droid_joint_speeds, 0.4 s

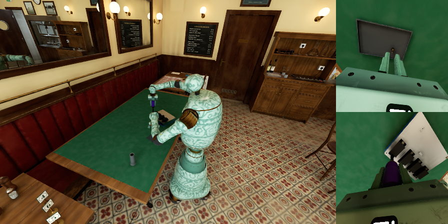R joints 103 31 -111 61 -104 91 -119, 608 -275 192, 0 0 -100, -87 -50 0, 37. L joints 47 11 -59 91 86 -129 -3, 433 40 49, 0 0 -100, 94 -33 0, 15. Torso joints 329. Base. Camera -81 1052 996, 30 -80 -52, -93 -37 4

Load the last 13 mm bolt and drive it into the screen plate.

[0.00, 0.00, 0.00, 0.00, 0.00, -0.01, 0.00, 0.75, 0.00, 0.00, 0.00, 0.00, 0.00, 0.00, 0.00, 0.87, 0.000, 0.000, 0.000, 0.000]
